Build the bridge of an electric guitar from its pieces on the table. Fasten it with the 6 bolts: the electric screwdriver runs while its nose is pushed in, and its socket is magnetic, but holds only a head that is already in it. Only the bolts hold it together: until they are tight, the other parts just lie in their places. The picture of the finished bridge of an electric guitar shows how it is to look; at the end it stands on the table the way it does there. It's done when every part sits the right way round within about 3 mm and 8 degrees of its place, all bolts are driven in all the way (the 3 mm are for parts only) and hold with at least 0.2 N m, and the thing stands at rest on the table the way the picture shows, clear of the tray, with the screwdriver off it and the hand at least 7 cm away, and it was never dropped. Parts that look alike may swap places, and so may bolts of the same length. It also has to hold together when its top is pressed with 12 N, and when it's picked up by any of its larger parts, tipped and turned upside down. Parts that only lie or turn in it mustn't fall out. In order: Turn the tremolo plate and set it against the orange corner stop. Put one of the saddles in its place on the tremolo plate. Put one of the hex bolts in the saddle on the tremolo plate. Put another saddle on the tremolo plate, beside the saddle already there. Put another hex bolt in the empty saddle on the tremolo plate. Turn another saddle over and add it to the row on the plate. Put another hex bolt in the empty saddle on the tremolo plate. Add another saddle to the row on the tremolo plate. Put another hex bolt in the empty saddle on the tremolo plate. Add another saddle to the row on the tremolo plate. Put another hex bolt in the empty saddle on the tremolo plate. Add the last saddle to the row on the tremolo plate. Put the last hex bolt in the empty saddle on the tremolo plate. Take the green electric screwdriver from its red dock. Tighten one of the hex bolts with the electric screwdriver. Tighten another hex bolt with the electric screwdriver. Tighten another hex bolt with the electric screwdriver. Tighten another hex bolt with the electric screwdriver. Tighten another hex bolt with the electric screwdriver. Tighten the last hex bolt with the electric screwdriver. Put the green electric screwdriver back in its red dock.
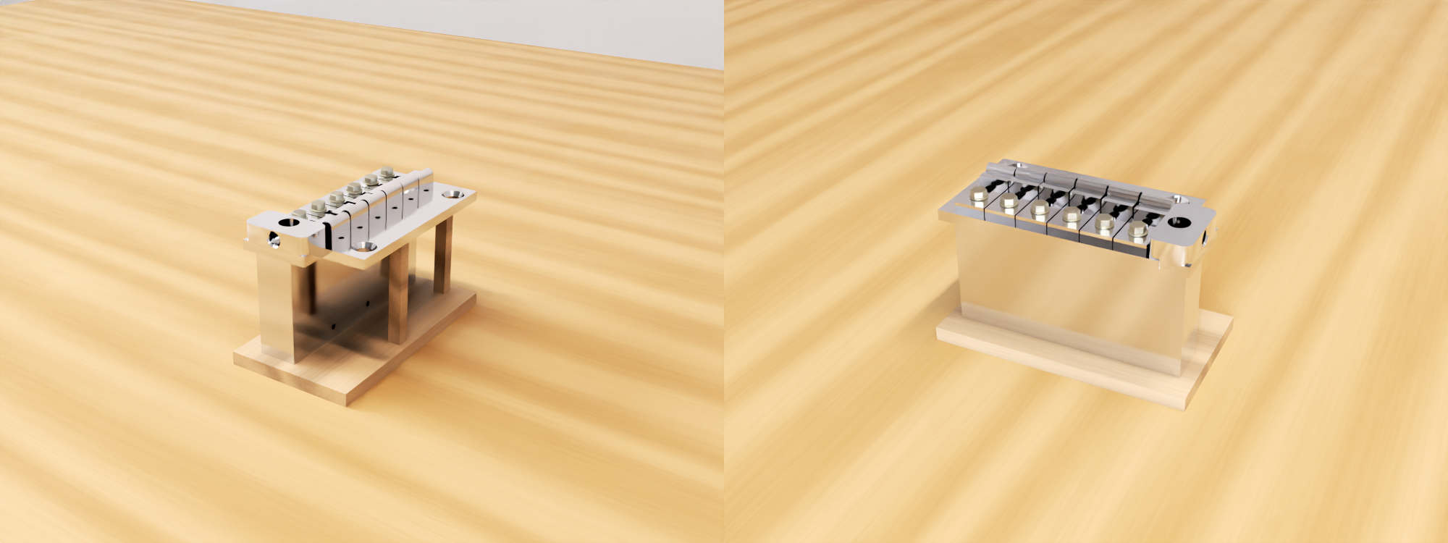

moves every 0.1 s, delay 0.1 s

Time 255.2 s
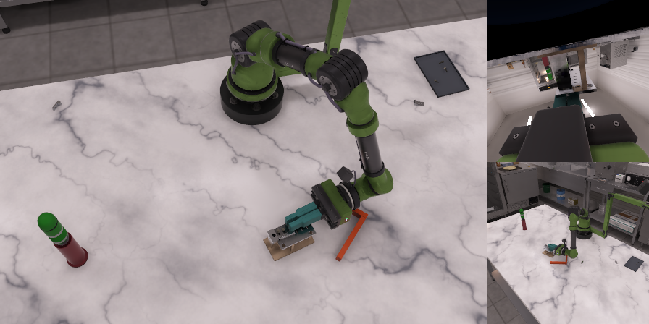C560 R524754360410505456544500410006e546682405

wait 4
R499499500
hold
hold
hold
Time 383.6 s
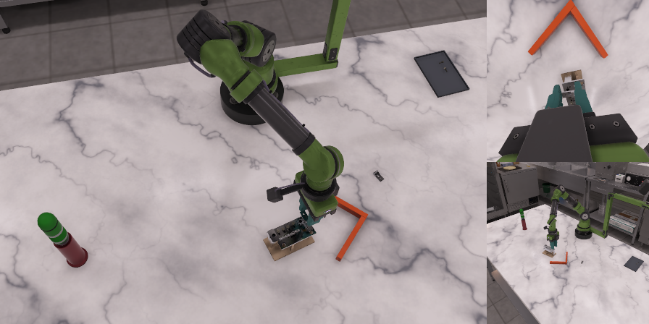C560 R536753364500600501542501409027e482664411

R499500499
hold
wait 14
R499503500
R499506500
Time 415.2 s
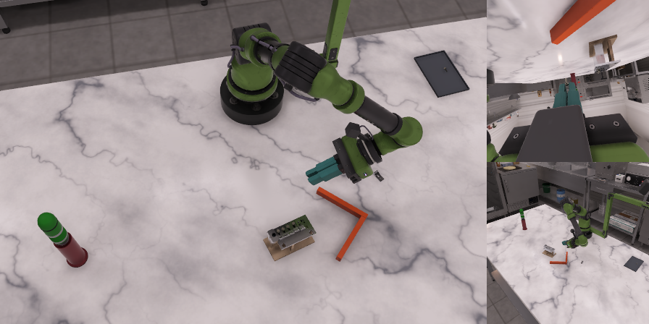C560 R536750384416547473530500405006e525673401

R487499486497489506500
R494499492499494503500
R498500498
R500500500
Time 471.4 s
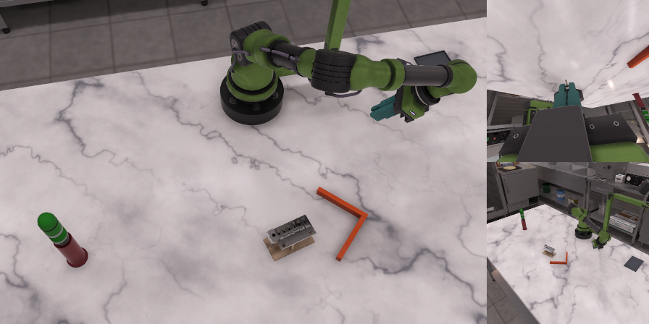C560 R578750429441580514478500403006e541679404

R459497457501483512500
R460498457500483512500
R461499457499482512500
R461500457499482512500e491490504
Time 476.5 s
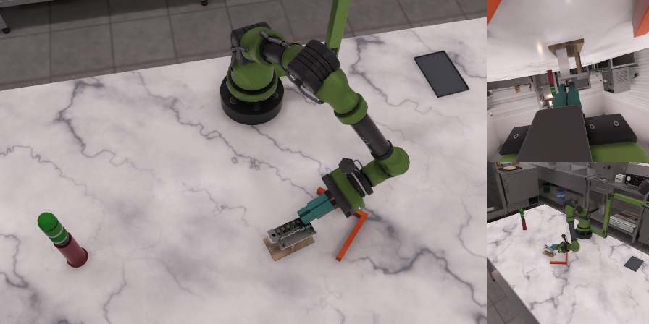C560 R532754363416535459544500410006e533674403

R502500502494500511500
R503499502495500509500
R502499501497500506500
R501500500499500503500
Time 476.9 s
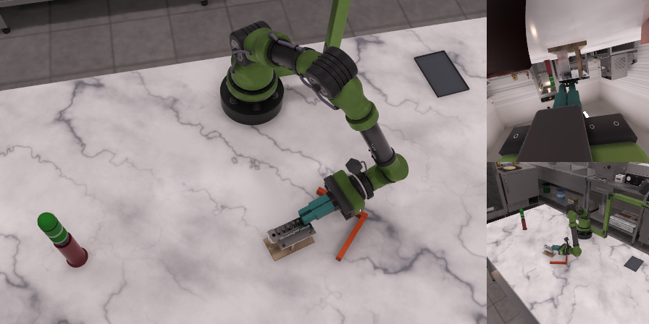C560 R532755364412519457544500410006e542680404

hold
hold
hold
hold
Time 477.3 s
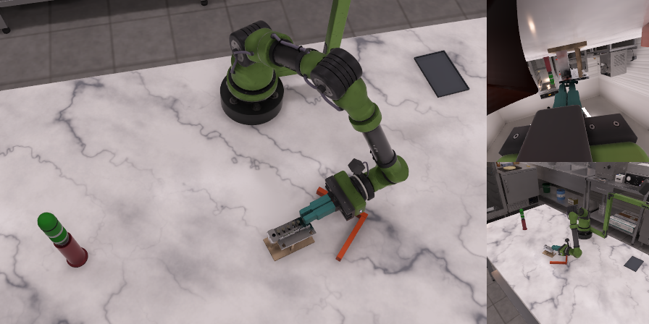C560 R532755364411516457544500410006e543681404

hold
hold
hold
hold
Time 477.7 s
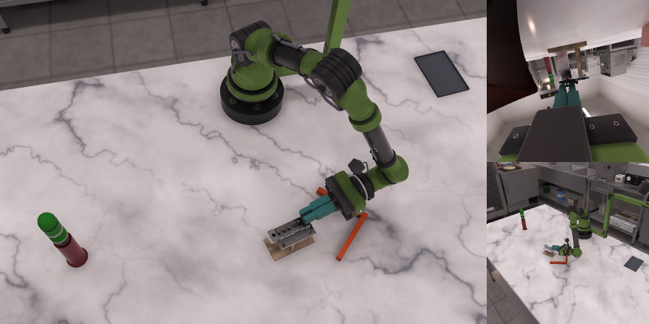C560 R532755364411516457544500410006e543681404

R500499500
hold
hold
hold
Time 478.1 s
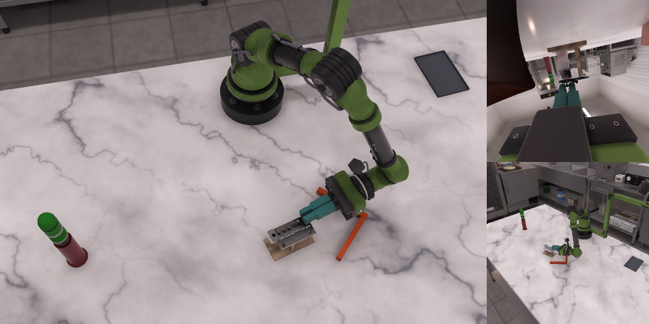C560 R532754364411516457544500410006e543680404

hold
hold
hold
R500500500500500500514
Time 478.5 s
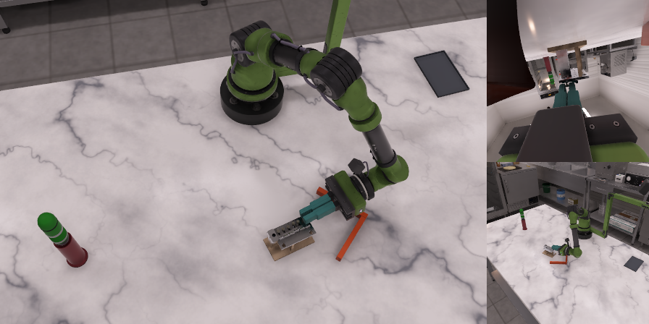C560 R532754364411516457544500410006e543680404

R500500500500500500504
hold
hold
hold
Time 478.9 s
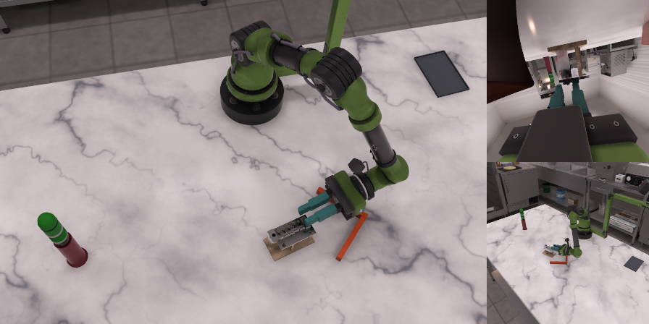C560 R532754364411516457544500410020e543680404

hold
hold
hold
hold
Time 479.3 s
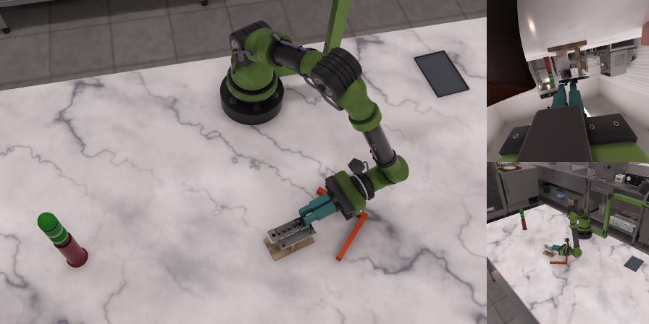C560 R532754364411516457544500410010e543680404

R500498500
R501496501
R502494502
R505493503500500500529
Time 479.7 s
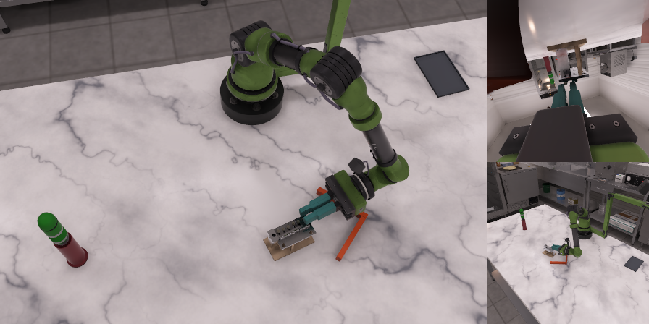C560 R532754364411516457544500410010e543680405

R510493504
R515493506
R516494507e507500505
R514495506
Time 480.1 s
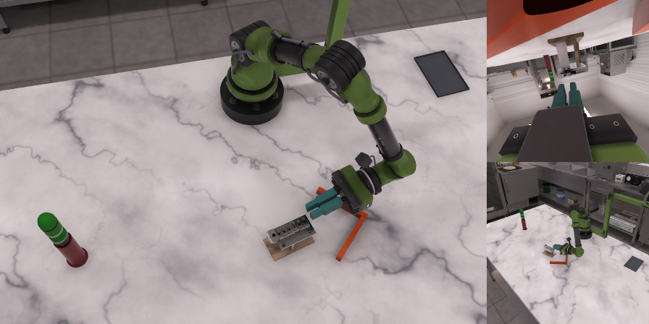C560 R537751366411516457544500410010e545678407

R510496504
R506498503
R503499502
hold
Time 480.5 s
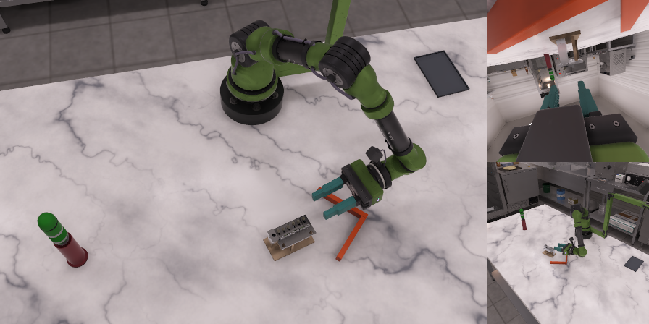C560 R541749368411516456544500410039e547678409

hold
hold
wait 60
R495499500500502499500
R489497502501506497500
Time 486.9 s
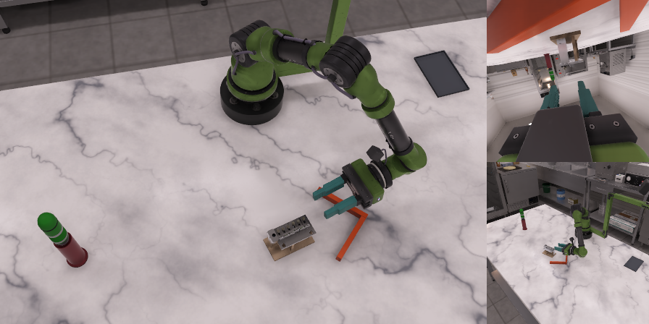C560 R541749368411516457544500410039e547678409

R479493504503511493500
R468489507504516490519
R459486509503522487500e455477495
R455483511502526484500
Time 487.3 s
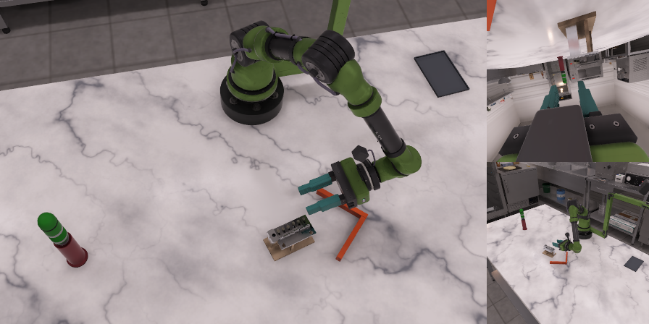C560 R530745370407528475526500403039e538673407

R453483511501528482500
R453484511500528482500
R453485509498528482500e450479515
R454485506496528483500
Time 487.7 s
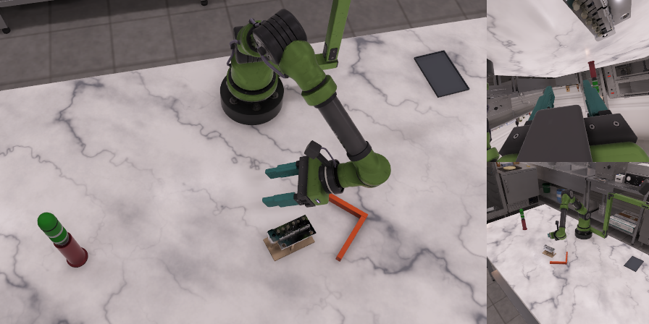C560 R510738375416553513484500401058e516662409

R455485504494528484500
R456485503492528484500
R456486501490528485500
R456487498489528486500e471493519
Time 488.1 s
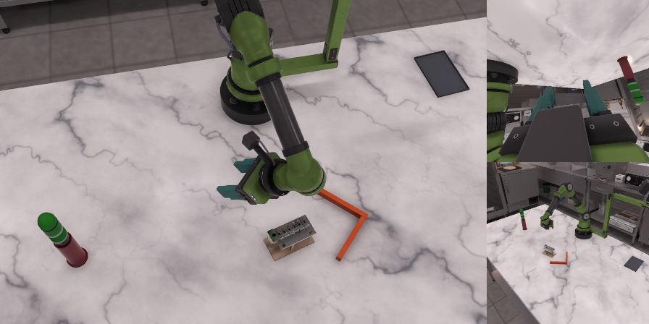C560 R490732376444574537444500417058e499655418

R456488496488527488500
R457489494487527489500
R457489492485528490500
R456489490484528492500
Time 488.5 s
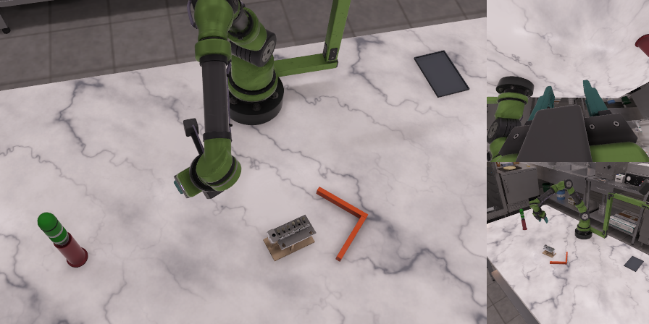C560 R472726373476589539415500447058e487652425

R456489487483527494500e486501507
R456490485483527496500e490502503
R455491485483528498500e494502500
R453492485482528499500
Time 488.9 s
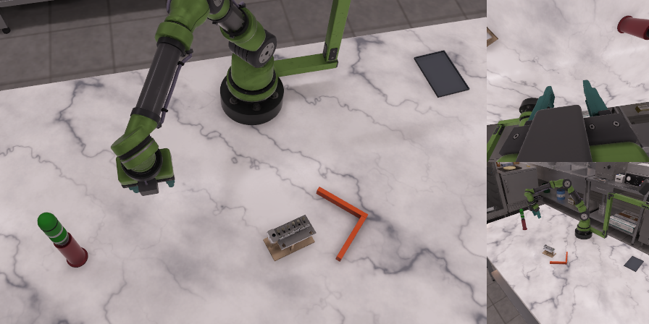C560 R452722367497598520401500486058e481653428

R453492483481527501500e493503499
R451492482482528503500e495504495
R451492480483528505500
R450493481483527507500
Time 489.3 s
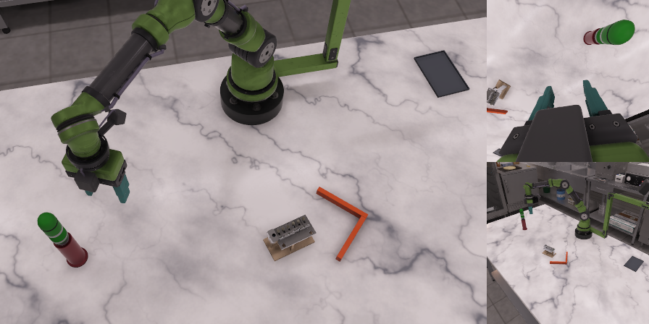C560 R431718359499600494404500529058e478655427

R454493482485525508500
R459493484487522508500
R470495487491517507500
R481497491494511505500
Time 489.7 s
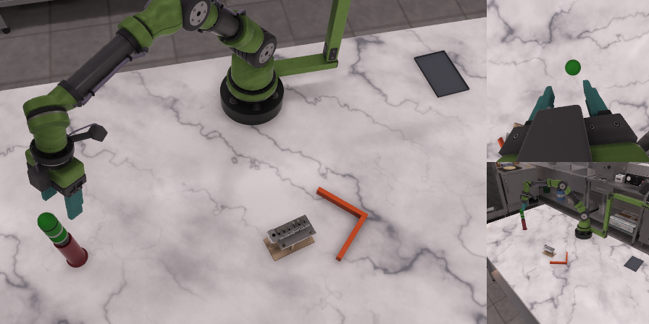C560 R412715352483596477420501560058e473658425

R491499494497506503500
hold
hold
R500500500
hold
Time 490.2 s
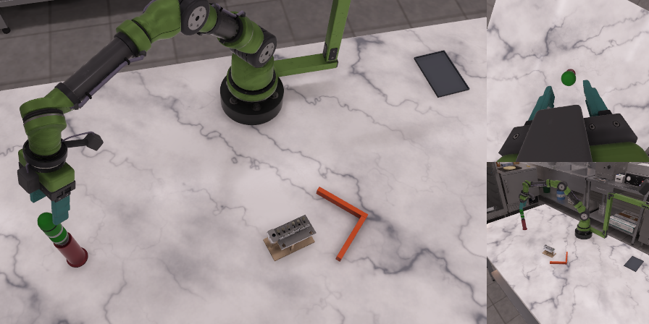C560 R409714350478594475425500567058e473659423

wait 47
R499504499
R498510498
R495520497
R493527495
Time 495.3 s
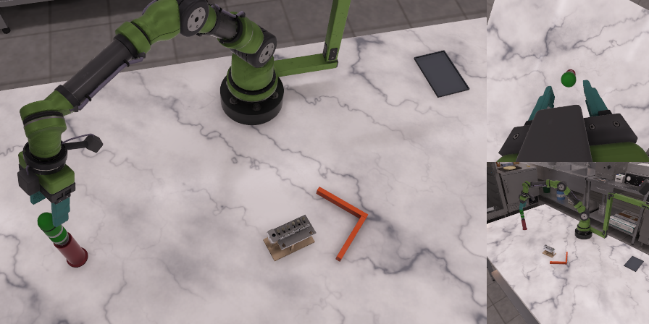C560 R408717349478594475425500567058e472660423

R492532493
R491533492
R491531492
R492527493
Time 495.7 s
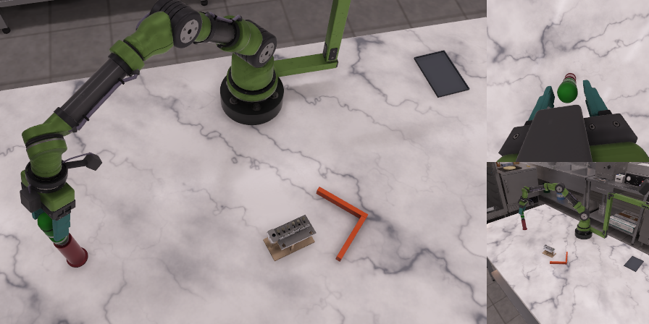C560 R405730347478594475425500567058e469664419

R495521495
R497514497
R499508498
R500505499
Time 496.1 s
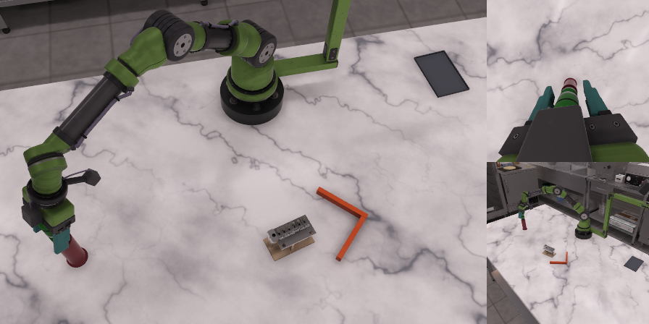C560 R402739344478594475425500567058e466669416

hold
R501505500500500500460
R501505500500500500460
R501505500501500500460
hold
R501505500500500499460
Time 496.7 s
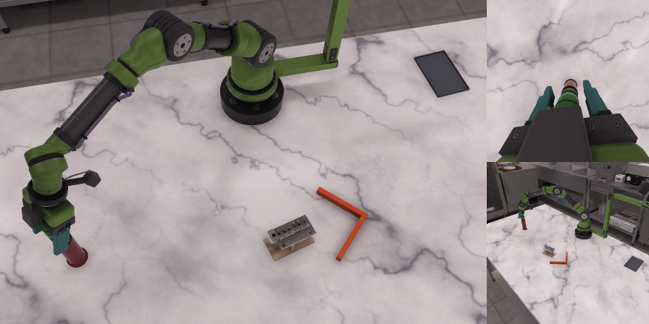C560 R402739344477594474425500567054e466669416

R500505501500500499460
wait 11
R500504501
R500502501
R500497501
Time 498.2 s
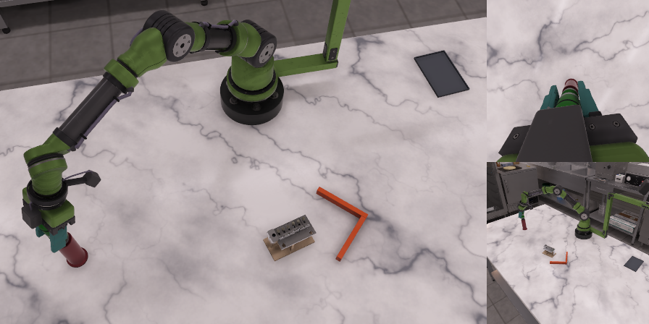C560 R403739344478594474425501567039e466669416

R499489501
R499477501
R500466500
R501462499
R500458498
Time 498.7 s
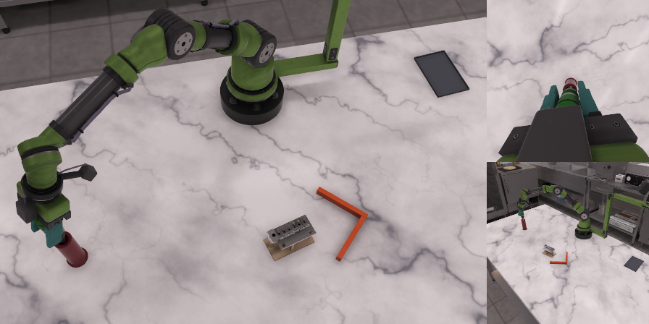C560 R402731344478594474425501567039e467668417

R503457499500499500500
R509460501500498500500
R517466502500495501500
R529475503500492500500
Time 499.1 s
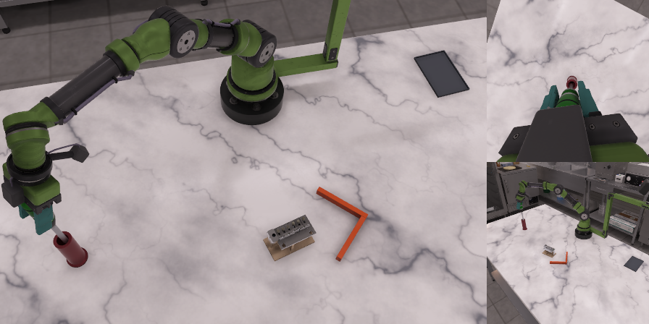C560 R404713344478594474424501565039e468666417

R540484504500489499500
R549492506500486500500
R554497508501485500500
R557499509501484500500
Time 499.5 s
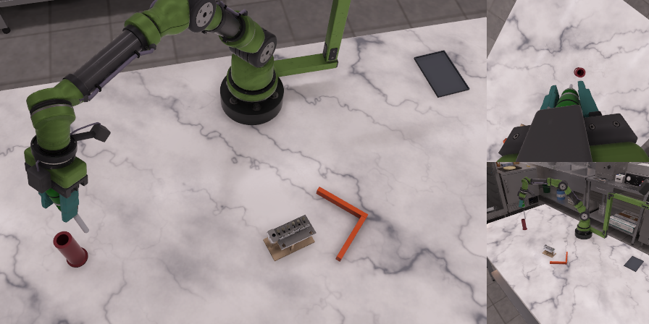C560 R420706346482594470415500553039e478656425

R557500508500484499500
R556502508500484499500
R555503508501484500500
R556502508501484500500
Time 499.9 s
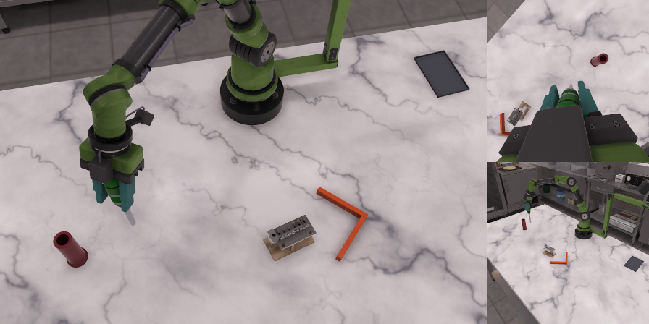C560 R445706350489594467405500531039e489647436

R557502508500484499500
R556505508500485499500
R555507508501485500500
R555508508501484500500
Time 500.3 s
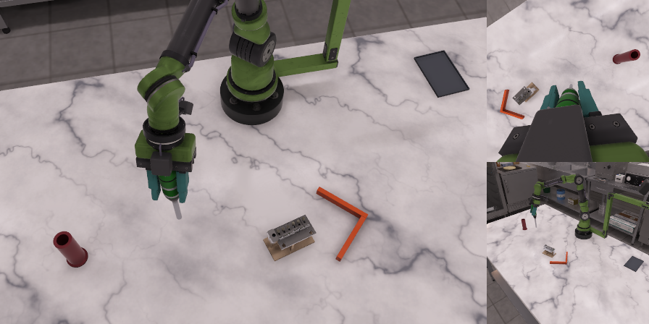C560 R469708354498594465400500508039e498643446

R556508507500484499500
R555509507500485499500
R555511508500485500500
R554512508500484500500
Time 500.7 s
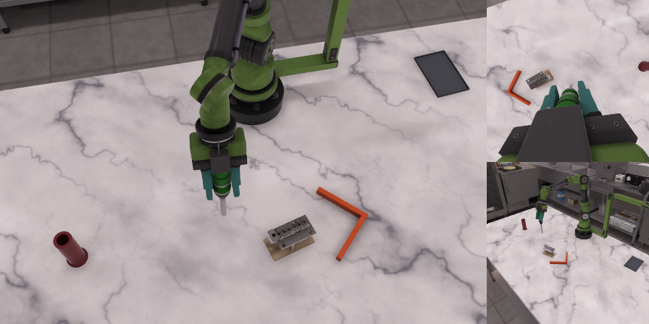C560 R493712357506594466401500484039e504642452

R552511508501485500500
R545510508501487500500
R537508506500490500500
R526506504500493499500
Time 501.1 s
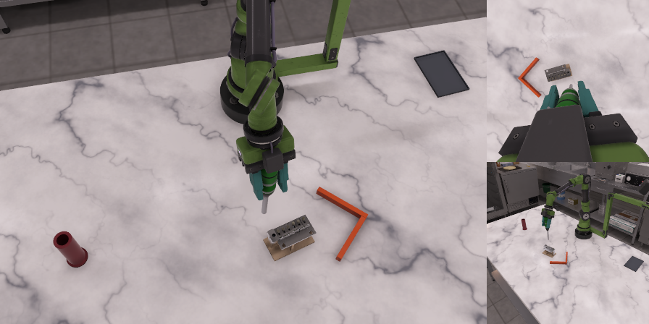C560 R515717361512594468407500463039e506642454

R515504502500495499500
R507501501
hold
hold
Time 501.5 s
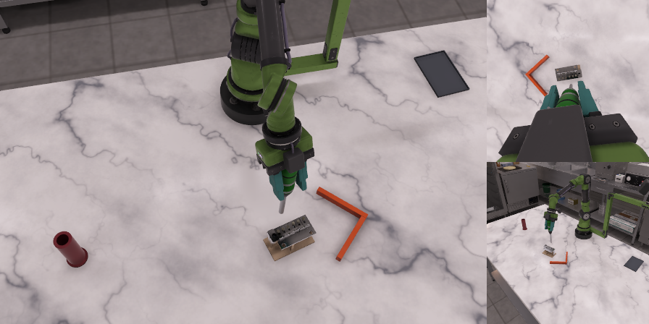C560 R523720362516594469410501456039e506642454

hold
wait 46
R500500499
R499500496
R498501492
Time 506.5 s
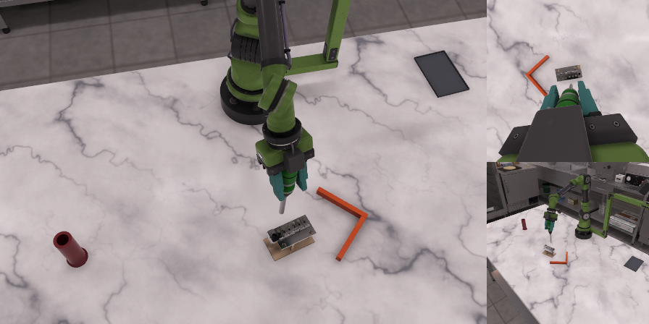C560 R523720362516594470410501456039e506642454

R497502486
R497503482
R497504482
R497506486
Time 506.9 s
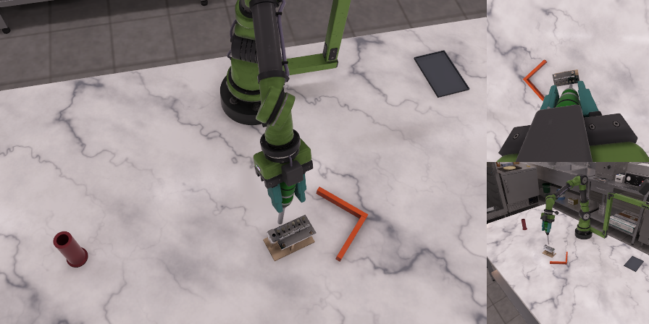C560 R522721356516594470410501456039e505643448

R498505492
R499503497
hold
hold
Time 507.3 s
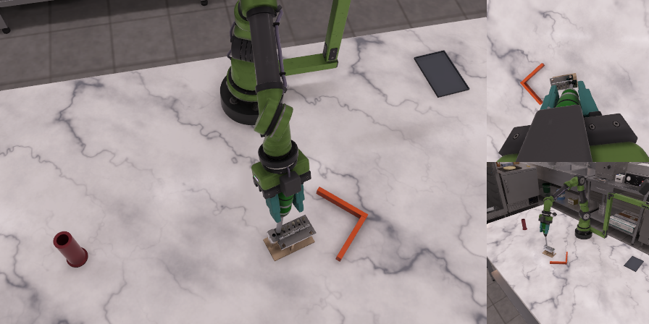C560 R521723353516594469410501456039e503644443

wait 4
R500500500
hold
R500501500
R500502501
R500503501
R500503500
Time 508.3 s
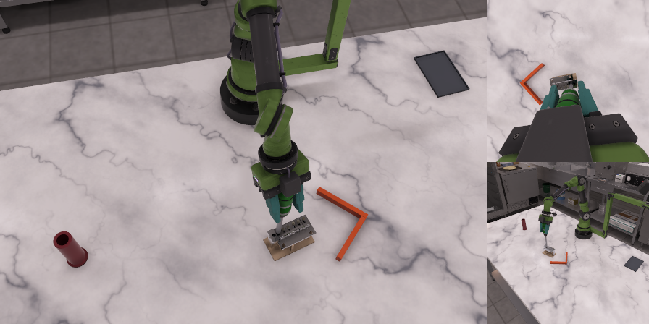C560 R521724353516594469410500456039e503644443

R500503500
R501503501
R501503502
R501503503
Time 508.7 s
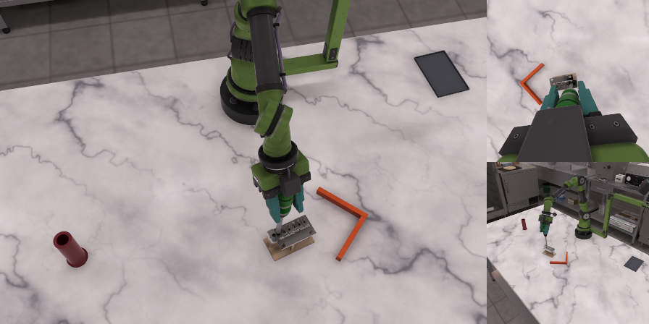C560 R521724353515594469410500456039e503644443

R500503503
R499503503
R498502502500500500500
R497502501
